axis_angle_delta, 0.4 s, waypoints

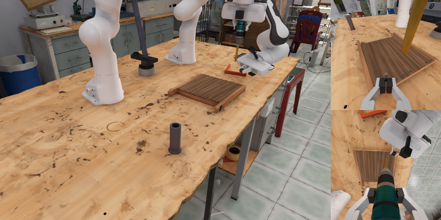R 506 125 319, 0 0 -100, 100 0 0, 35. L 546 137 104, -48 -83 -29, -87 50 0, 2. Camera 935 -1072 560, -51 70 -50, 80 59 0

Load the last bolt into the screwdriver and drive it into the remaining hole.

right position: 0.1 0.2 0.9; gripper: 0.0
left position: -3.2 0.3 2.0; rotation: -0.86 0.51 -0.01 11.9; gripper: 0.3
